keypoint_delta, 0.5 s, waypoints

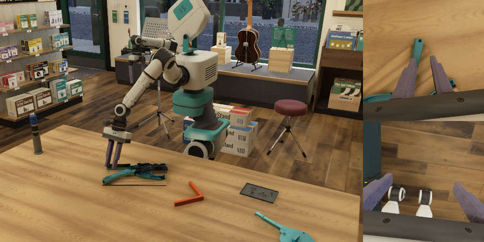R -287 625 2302, 0 100 0, 45 0 89, 128. L -316 796 1421, -20 92 -33, -88 -3 47, 28. Base. Camera 868, 0 37 93, 100 -1 0

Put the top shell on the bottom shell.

R500500500 L463489406542515604531520575
